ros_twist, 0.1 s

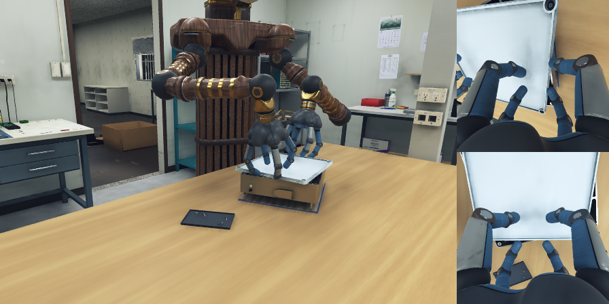R 763 -156 887, -17 25 -95, 97 -15 -21, 79, tips 0 -50 179, 49 0 179, -1 48 179, -51 0 179. L 624 44 886, 18 -26 -95, -96 16 -22, 69, tips 0 56 179, 32 0 173, 0 -32 173, -51 9 178. Base. Camera 1654 -654 1198, -91 34 -25, 35 94 1

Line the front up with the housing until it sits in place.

right_twist: {linear: {x: 0.000, y: 0.000, z: 0.000}, angular: {x: 0.00, y: 0.00, z: 0.00}}
right_gripper: {position: 0.064}
right_thumb: {thumb_x: 0.000, thumb_y: 0.000, thumb_z: 0.000}
right_index: {index_x: 0.000, index_y: 0.000, index_z: 0.000}
right_middle: {middle_x: 0.013, middle_y: 0.007, middle_z: -0.002}
right_ring: {ring_x: 0.000, ring_y: 0.000, ring_z: 0.000}
left_twist: {linear: {x: 0.000, y: 0.000, z: 0.000}, angular: {x: 0.00, y: 0.00, z: 0.00}}
left_gripper: {position: 0.060}
left_thumb: {thumb_x: 0.000, thumb_y: 0.019, thumb_z: 0.010}
left_index: {index_x: 0.013, index_y: 0.000, index_z: 0.014}
left_middle: {middle_x: 0.000, middle_y: -0.023, middle_z: 0.014}
left_ring: {ring_x: -0.020, ring_y: -0.001, ring_z: 0.010}
cmd_vel: {linear: {x: 0.000, y: 0.000}, angular: {z: 0.00}}
